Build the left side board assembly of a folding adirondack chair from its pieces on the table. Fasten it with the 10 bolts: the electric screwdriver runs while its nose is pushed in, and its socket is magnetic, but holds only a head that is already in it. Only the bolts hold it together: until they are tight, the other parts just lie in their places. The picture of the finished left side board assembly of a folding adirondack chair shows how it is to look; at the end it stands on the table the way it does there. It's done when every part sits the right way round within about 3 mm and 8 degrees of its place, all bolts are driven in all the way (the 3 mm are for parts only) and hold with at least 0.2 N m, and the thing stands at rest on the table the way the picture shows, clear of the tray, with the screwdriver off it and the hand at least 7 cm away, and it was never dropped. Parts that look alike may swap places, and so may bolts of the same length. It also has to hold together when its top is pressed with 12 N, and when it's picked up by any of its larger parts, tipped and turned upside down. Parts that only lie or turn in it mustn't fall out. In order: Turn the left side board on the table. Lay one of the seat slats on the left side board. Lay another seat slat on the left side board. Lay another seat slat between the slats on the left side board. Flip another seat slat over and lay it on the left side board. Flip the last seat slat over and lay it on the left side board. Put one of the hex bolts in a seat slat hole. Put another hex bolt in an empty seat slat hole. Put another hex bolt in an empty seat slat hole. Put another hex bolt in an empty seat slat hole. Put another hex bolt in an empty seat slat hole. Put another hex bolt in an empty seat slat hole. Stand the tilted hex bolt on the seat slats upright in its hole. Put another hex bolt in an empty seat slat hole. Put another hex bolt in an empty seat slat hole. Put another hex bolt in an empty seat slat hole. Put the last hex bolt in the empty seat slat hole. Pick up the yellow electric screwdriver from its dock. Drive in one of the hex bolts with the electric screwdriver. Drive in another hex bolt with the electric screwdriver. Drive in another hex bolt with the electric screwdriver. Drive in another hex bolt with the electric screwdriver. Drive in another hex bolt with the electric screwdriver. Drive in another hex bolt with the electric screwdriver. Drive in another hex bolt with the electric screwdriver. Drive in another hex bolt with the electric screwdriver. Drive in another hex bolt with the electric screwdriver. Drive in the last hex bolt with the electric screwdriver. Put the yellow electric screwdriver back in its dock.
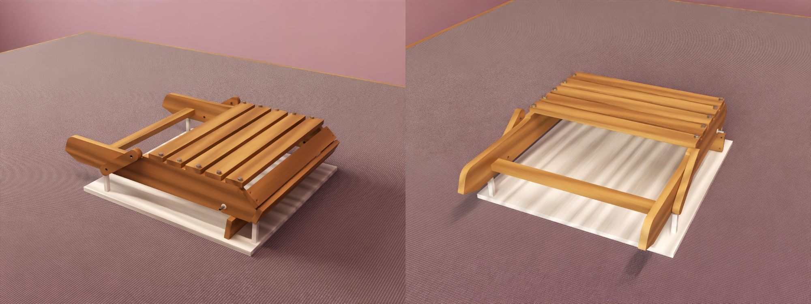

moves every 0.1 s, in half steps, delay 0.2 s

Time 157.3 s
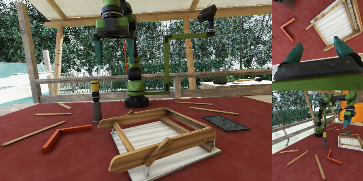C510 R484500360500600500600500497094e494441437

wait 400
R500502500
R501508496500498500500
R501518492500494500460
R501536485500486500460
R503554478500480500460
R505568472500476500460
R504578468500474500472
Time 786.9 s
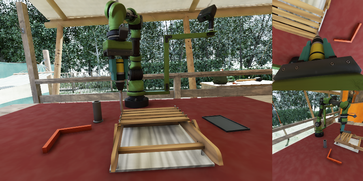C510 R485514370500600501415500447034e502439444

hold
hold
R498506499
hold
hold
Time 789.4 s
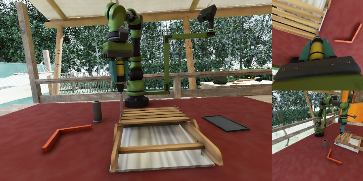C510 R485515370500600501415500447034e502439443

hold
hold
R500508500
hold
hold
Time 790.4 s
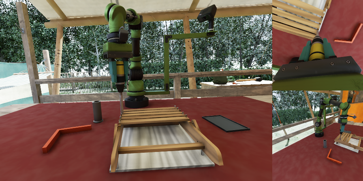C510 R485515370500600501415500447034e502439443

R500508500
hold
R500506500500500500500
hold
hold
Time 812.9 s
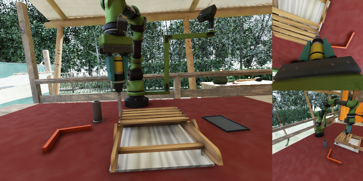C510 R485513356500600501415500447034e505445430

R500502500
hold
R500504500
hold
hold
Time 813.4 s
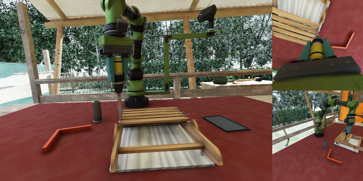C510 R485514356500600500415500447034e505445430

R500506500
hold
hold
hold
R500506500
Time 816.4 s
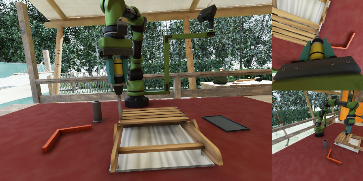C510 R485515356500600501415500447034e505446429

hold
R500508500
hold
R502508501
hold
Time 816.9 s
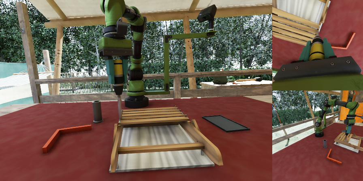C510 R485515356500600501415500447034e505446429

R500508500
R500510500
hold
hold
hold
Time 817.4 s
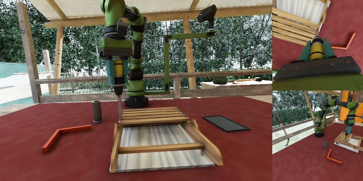C510 R485515356500600501415500447034e506446429

hold
hold
hold
hold
hold
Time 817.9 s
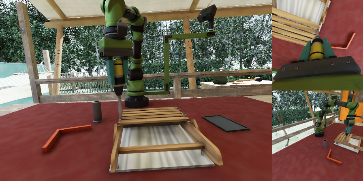C510 R485515356500600501415500447034e506446429

hold
R500508500
hold
hold
hold
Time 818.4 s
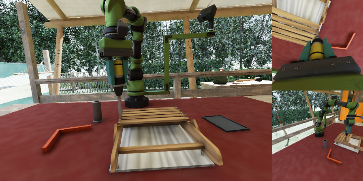C510 R485515356500600501416500446034e505446429

hold
hold
hold
hold
R509506505496500507500
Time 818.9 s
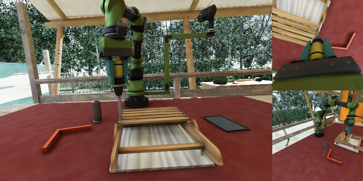C510 R485516356500600501415500447034e505446429

R523500514488500519500
R531500521483500528500
R533504521482500530500
R533508521482500530500
R531512521482500530500
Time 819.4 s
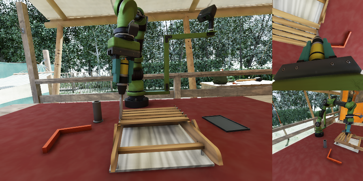C510 R489515358487599493416485447034e509442438

R524508516485500520500
R510498508493500508500
R500488500501500498500
R492482491505500491500
R483478482511500485500
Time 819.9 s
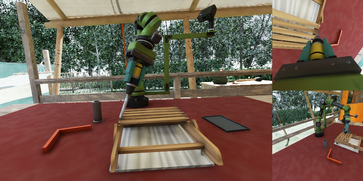C510 R496517362466591479422460452034e512439448

R471478472516500476500
R464480463518500470500
R461488458519500466500
R466494462518500470500
R475498473513500479500
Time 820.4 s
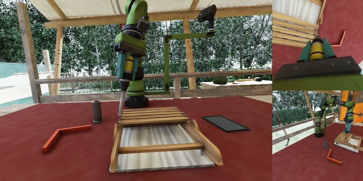C510 R490512357483598490417480448034e510442438

R486498485506498487500
hold
R501498498
hold
hold
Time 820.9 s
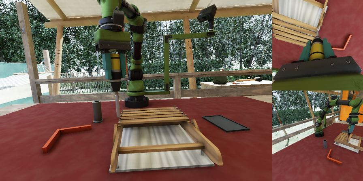C510 R484511350501600500415501447034e505449425

hold
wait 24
R501500498
R502504492
R506506489
R504506495
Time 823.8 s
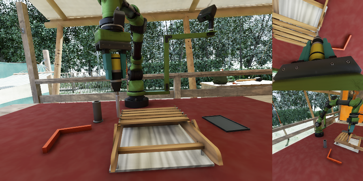C510 R485511350500600500415500447034e505449425

R501504498
R500502500
R500502500
R500502500
R500504500
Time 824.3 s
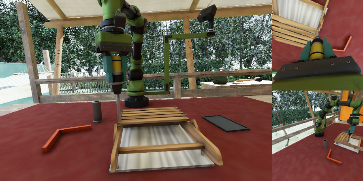C510 R485513349500600500415500447034e506450424

R500506500
R499508502
hold
R500508500
R500508500
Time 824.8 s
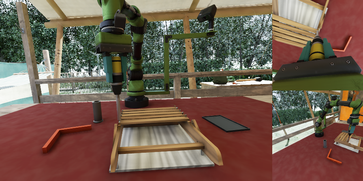C510 R485513349501600500415500447034e506450424

hold
hold
R499506502
hold
R500506500
hold
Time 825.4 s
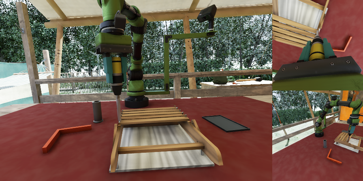C510 R485514349501600500415500447034e506450424

hold
R500508500
hold
hold
R499508502
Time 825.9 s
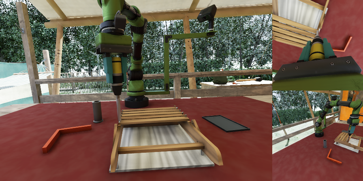C510 R485514349500600500415500447034e506450423

hold
hold
R500508500
hold
hold
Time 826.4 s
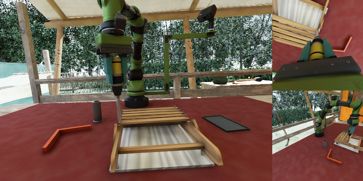C510 R485514349500600500415500447034e506450424

hold
R500508500
hold
R499508502
hold
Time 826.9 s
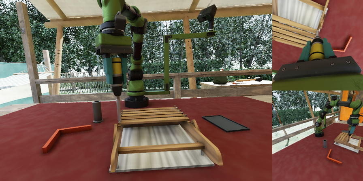C510 R485514349500600500415500447034e506450423

hold
R500508500
hold
hold
R499508502
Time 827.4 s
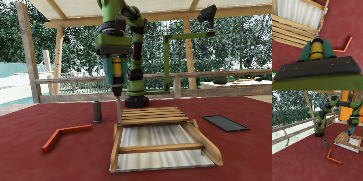C510 R485515349500600500415500447034e506450424

hold
R500508500
hold
hold
R497508501
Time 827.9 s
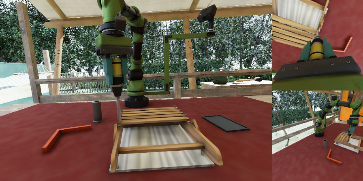C510 R485515349500600500415500447034e506450423

hold
R499508502
R500510500
hold
hold
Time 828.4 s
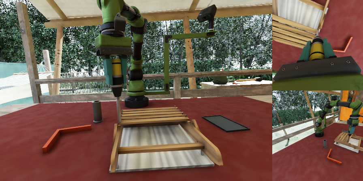C510 R485515349501600500415501447034e506450423

hold
hold
hold
hold
R499508502
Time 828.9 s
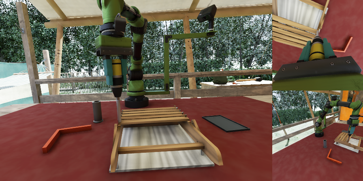C510 R485515349501600500415501447034e506450423

hold
hold
hold
hold
hold
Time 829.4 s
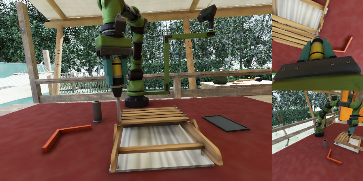C510 R485515349500600500415500447034e506450424

R500508500
hold
hold
hold
hold
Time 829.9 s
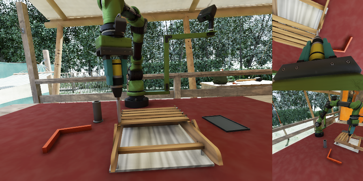C510 R485515349500600500415500447034e506450423

hold
hold
hold
hold
hold
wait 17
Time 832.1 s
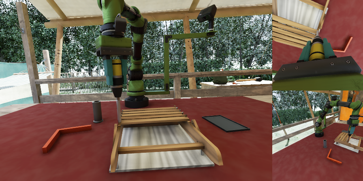C510 R485515349500600500415500447034e506450423

hold
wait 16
R508504507494500511500
R524498516486502523500
R531500521482502530500
R531504521482500530500
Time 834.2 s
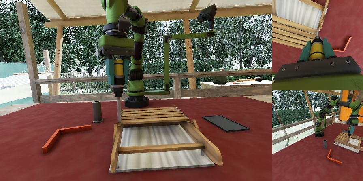C510 R487515350495600497415494447034e507449425

R531508521482500530500
R531512521482500530500
R522504516487500521500
R508494507
R510486501503500497500
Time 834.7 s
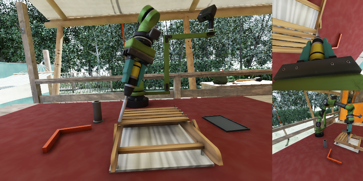C510 R496517355467592479422461451034e516442441

R526482498507500492500
R555480499509500486500
R582480499513500479500
R601486499516500478500
R607492501514500477500
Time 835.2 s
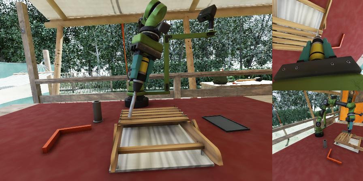C510 R505513355474595484419469450034e517442441

R606494503514500477500
R604496502514500477500
R586498501512500481500
R561498501509500484500
R534498500
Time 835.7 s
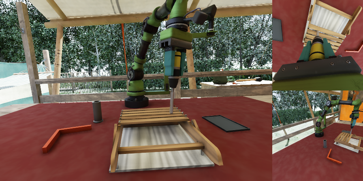C510 R530511355493600496415492448034e522447434

R513500500501500496500
hold
R500498500
R500498500
hold
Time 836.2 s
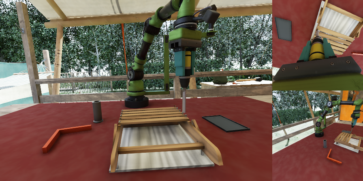C510 R539511356500600500415501447034e524449432

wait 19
R501498498
R504502493
R508504488
R506504489
R501504496
R500504500
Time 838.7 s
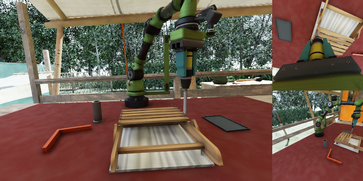C510 R540512354500600500415500447034e525451430

R500504500
R500504500
R501506498
hold
R500508500
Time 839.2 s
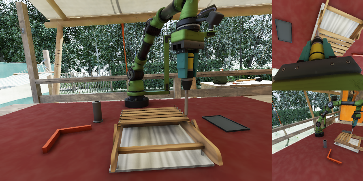C510 R540513354500600500415500447034e525451430

hold
hold
R500508500
hold
R502508501
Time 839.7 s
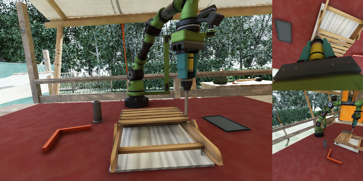C510 R540513353500600500415500447034e525451430

hold
R500508500
hold
hold
hold
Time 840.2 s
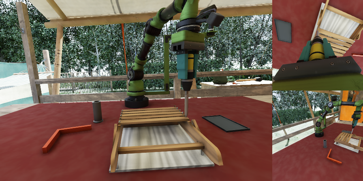C510 R540514353500600500415500447034e525451429

hold
R500506500
hold
R502506501
hold
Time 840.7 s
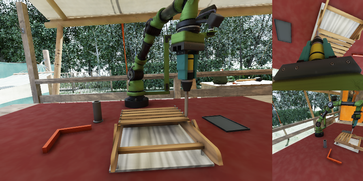C510 R540514353500600500415500447034e525451429

hold
R500508500
hold
hold
hold
